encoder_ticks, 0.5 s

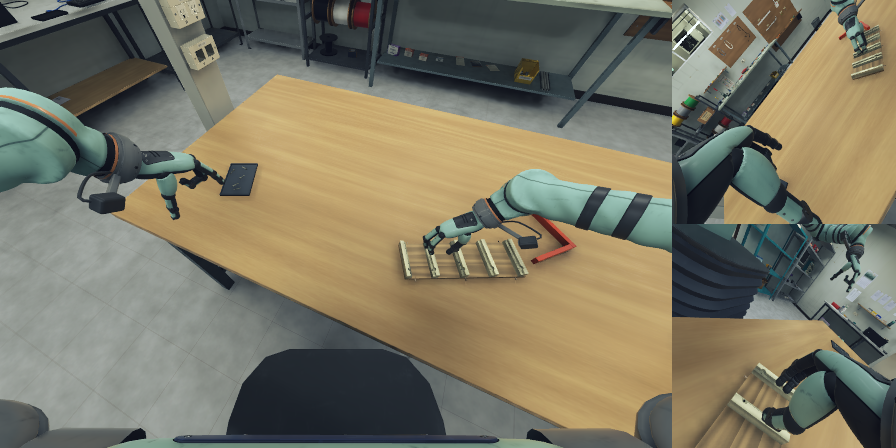R joints 58 80 -72 105 141 -59 -52, 400 -251 81, -14 6 -99, 6 100 5, 30, tips 13 18 104, 18 60 105, 4 61 105. L joints 44 92 -25 132 105 -68 41, 421 248 254, 0 0 -100, -82 57 0, 60, tips 12 11 103, 13 -89 104, 5 -36 62. Torso joints 228. Base. Head 0 48. Camera 144 -2 579, 55 0 -83, 0 -100 0
2711,2955,1234,3245,3658,1374,1462,30,13,18,104,18,60,105,4,61,105,2544,3095,1761,3545,3237,1270,2509,60,12,11,103,13,-89,104,5,-36,62,228,0,0,2048,2049,2594

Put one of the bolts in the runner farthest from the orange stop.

2714,2950,1233,3239,3659,1371,1463,30,13,18,104,18,60,105,4,61,105,2546,3090,1758,3539,3238,1267,2506,60,13,10,103,13,-89,104,5,-36,62,227,40,76,1933,2048,2594
